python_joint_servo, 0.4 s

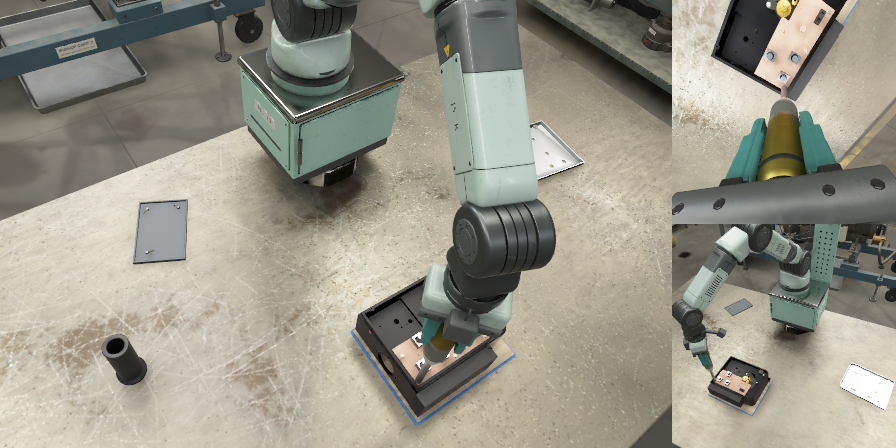R joints 8 44 -12 83 10 53 29, 542 -175 229, 0 0 -100, 78 63 0, 33. Camera 662 -489 829, -46 40 -80, 57 82 8
arm.servo_j([0.133, 0.775, -0.205, 1.453, 0.182, 0.933, 0.502])
arm.gripper.move(0.033)

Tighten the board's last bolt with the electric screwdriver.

arm.servo_j([0.131, 0.765, -0.208, 1.447, 0.179, 0.950, 0.504])
arm.gripper.move(0.023)
